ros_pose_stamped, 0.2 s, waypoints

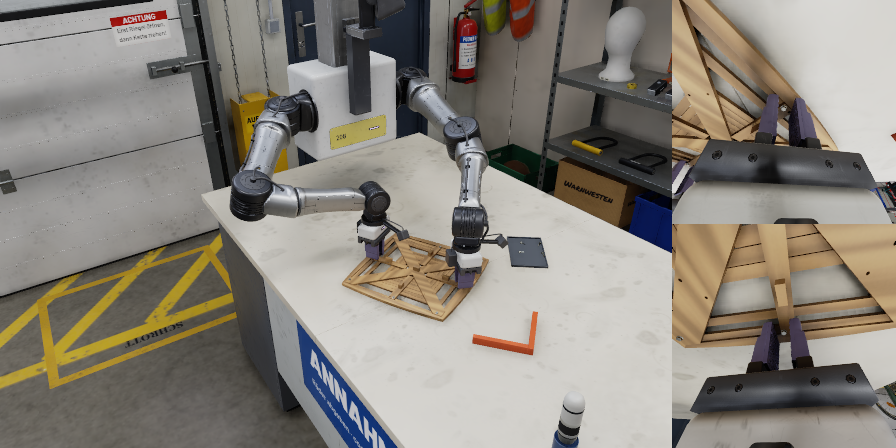R 410 -155 26, -1 0 -100, 47 -88 0, 17. L 652 -39 26, 0 0 -100, 92 -40 0, 17. Base. Camera 1524 -851 896, -77 40 -51, 49 87 -6
right_pose: {position: {x: 0.4100, y: -0.1549, z: 0.0263}, orientation: {x: -0.970, y: -0.242, z: 0.003, w: 0.000}}
right_gripper: {position: 0.0170}
left_pose: {position: {x: 0.6523, y: -0.0389, z: 0.0264}, orientation: {x: -0.835, y: -0.550, z: 0.001, w: 0.001}}
left_gripper: {position: 0.0170}
base: {forward: 0.0000, left: 0.0000, turn_left: 0.000}

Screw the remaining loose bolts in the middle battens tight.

right_pose: {position: {x: 0.4099, y: -0.1551, z: 0.0262}, orientation: {x: -0.976, y: -0.219, z: 0.003, w: 0.001}}
right_gripper: {position: 0.0060}
left_pose: {position: {x: 0.6524, y: -0.0385, z: 0.0259}, orientation: {x: -0.848, y: -0.529, z: 0.001, w: 0.001}}
left_gripper: {position: 0.0060}
